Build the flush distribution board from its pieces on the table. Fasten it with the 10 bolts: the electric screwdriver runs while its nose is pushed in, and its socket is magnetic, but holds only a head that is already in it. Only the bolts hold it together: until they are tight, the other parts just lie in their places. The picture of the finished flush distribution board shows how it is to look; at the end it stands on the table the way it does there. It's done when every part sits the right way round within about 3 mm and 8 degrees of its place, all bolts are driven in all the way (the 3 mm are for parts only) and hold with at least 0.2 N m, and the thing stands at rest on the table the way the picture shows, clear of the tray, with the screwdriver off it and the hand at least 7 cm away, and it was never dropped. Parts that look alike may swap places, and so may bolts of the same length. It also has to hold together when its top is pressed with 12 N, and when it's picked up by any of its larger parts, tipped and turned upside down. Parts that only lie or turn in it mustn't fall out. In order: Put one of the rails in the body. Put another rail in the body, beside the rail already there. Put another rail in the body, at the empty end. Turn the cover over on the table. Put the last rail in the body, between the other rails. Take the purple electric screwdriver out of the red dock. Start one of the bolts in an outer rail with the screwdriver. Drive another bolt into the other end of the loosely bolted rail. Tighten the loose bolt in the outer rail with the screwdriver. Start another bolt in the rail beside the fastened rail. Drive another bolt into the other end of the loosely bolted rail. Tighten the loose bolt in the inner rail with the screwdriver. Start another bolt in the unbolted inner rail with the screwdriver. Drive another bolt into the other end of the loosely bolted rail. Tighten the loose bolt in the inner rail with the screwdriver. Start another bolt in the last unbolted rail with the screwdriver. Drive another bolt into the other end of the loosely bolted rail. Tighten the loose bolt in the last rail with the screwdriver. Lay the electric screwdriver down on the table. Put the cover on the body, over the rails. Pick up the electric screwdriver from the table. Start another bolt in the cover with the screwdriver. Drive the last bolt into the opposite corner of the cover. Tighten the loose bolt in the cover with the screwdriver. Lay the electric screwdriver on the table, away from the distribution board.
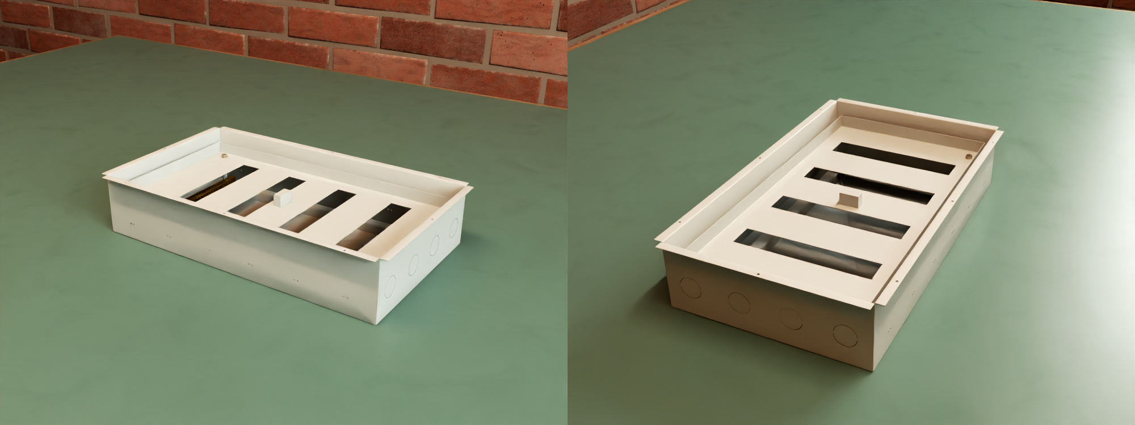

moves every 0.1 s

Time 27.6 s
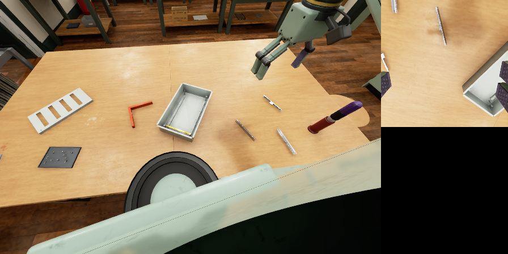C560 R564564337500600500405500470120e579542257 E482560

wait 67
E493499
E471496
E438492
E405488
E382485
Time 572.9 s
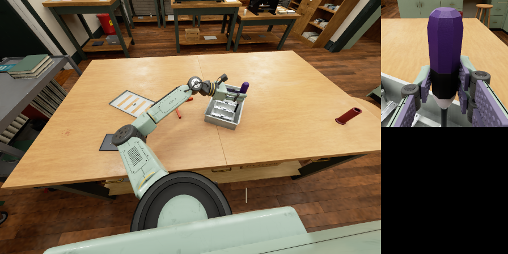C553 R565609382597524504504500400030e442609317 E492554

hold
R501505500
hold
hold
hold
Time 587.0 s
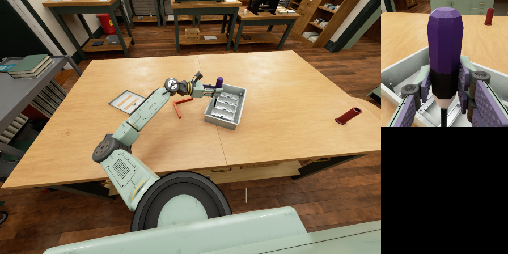C553 R536609393594525525525501403030e430610303 E492554

hold
hold
hold
R501504499
hold
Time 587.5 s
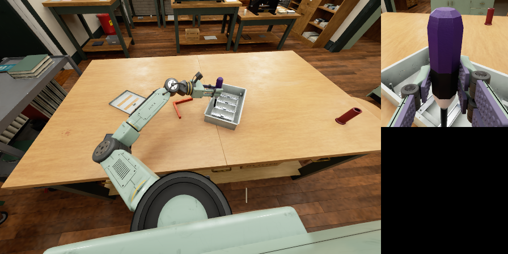C553 R536609393594525525525501403030e430611303 E492554

R501504500
hold
hold
hold
hold
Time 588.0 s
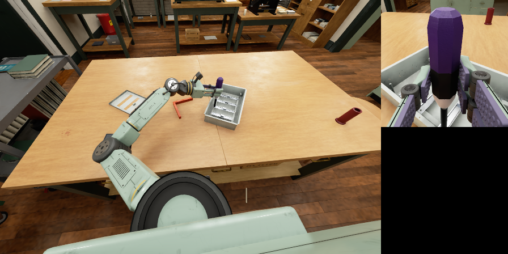C553 R536609393594525525525501403030e430610303 E492554

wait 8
R500503500499500500500
R500501500
R500499500499499500500
R500499500499497500500
R500499500499497500500
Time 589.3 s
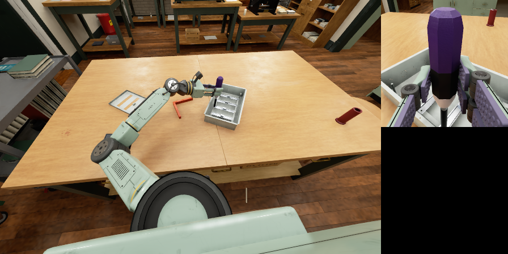C553 R536609393593524527528500404030e430610302 E492554

R500498500
R500496500500499501500
R500493500
R500492500
hold
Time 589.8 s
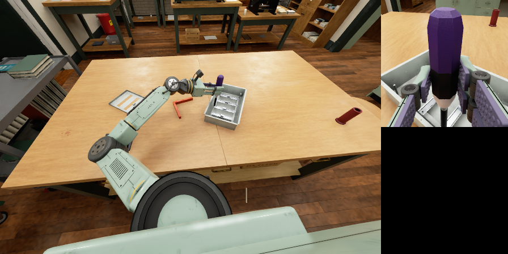C553 R536607393592526528529501404030e429608302 E492554

hold
R500500500500500499500
hold
hold
hold
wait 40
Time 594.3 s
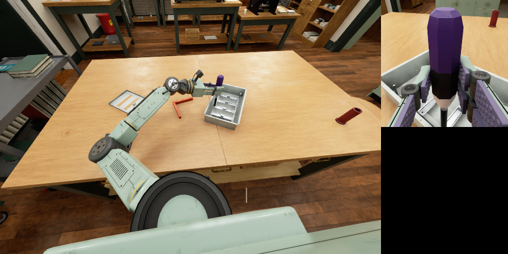C553 R536607393593525528529500404030e429608302 E492554

R500492500
R500482500
R500468499
R499458498500500501500
R491463493499502504500e492467503
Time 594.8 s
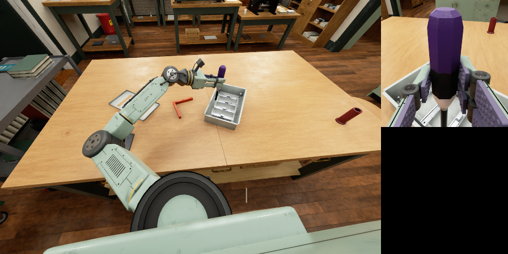C553 R536593392592526528529500404030e428601304 E492554

R480479487498505508500
R470492483497507511500
R468502480497508513500
R467507478497508514500
R466508476497508515500e489476487
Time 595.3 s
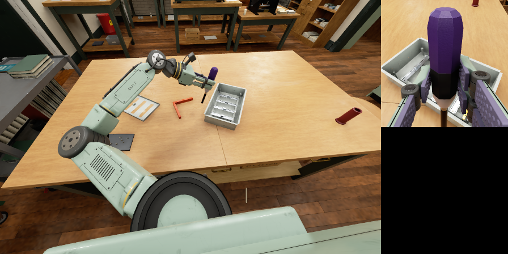C553 R521592382587547515517500401030e422588300 E492554

R465508474497509515500
R465509473498509515500
R466510473499509515500
R464512471499509516500e491480482
R465513470499508515500
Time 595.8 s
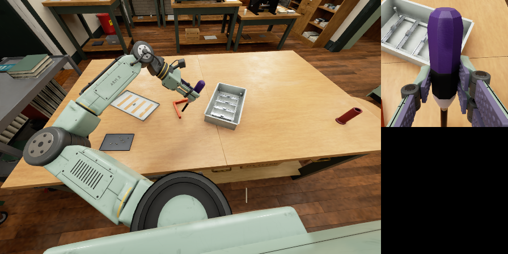C553 R503597368572570501501501400030e417578292 E492554

R464515468500508515500
R463516467500509516500
R463516467500509515500e492485475
R462516467501509515500
R460517466501509515500
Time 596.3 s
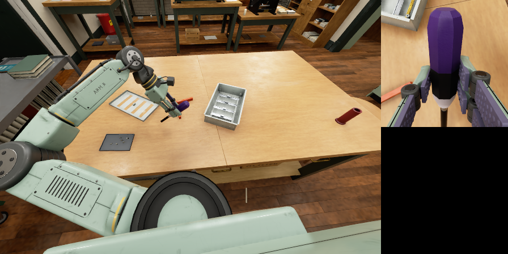C553 R483606351550587494486501401030e412571278 E492554

R460516467502508515500
R460517465502508515500
R458517464503508515500e495492460
R458518466503508515500
R462520469503508513500
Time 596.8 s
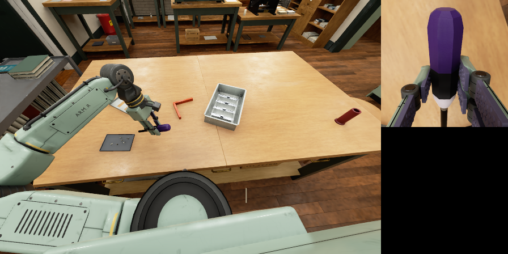C553 R462616333524597494472501404030e409569258 E492554

R468523473502506511500
R480523483501504507500
R492522493
R499515500
hold
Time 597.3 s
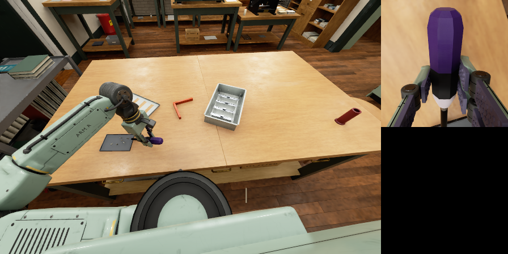C553 R455627327516599494467499405030e408573248 E492554

R500499500
hold
hold
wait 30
R500499501500499500500
R499500503500497500500
